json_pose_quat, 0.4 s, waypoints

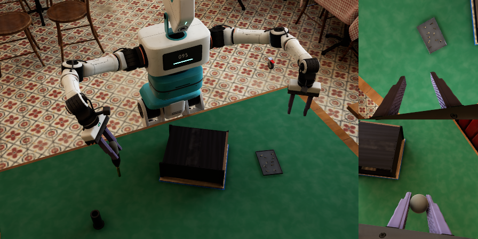R 521 -450 1097, 24 35 -91, 82 -57 0, 34. L 564 388 1019, 1 1 -100, -59 -81 -1, 59. Base. Camera 1432 -558 2160, -65 27 -71, 40 92 -2
{"right": {"position": [0.521, -0.450, 1.097], "rotation": [0.100, -0.865, -0.454, -0.189], "gripper": 0.034}, "left": {"position": [0.564, 0.388, 1.019], "rotation": [0.007, -0.950, 0.312, -0.002], "gripper": 0.059}, "base": [0.000, 0.000, 0.000]}

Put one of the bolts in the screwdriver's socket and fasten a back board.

{"right": {"position": [0.551, -0.414, 1.098], "rotation": [0.104, -0.849, -0.484, -0.188], "gripper": 0.001}, "left": {"position": [0.535, 0.426, 1.019], "rotation": [0.008, -0.961, 0.277, -0.001]}, "base": [0.006, 0.000, -0.039]}
